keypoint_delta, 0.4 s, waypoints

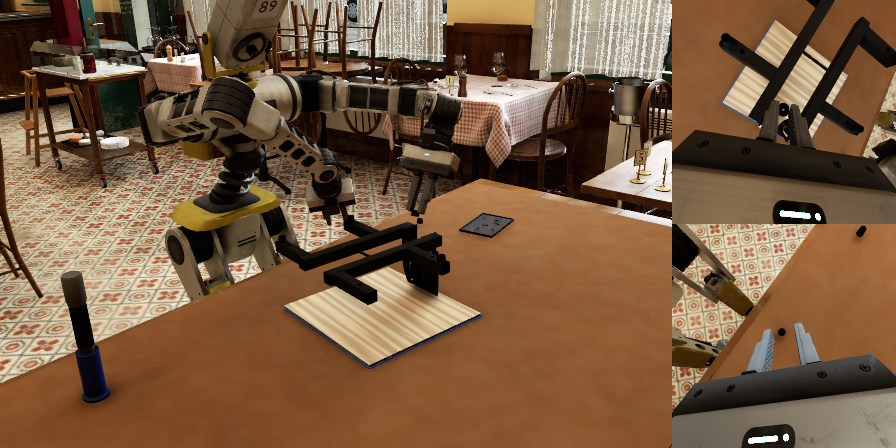R -23 581 1515, 12 82 56, 99 -16 1, 30. L 146 471 1276, -32 87 -38, -83 -6 56, 15. Base. Camera 690, -2 37 93, 100 4 0

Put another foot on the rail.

R524556538455517448453530470 L510512469557527534534523552 B500500500
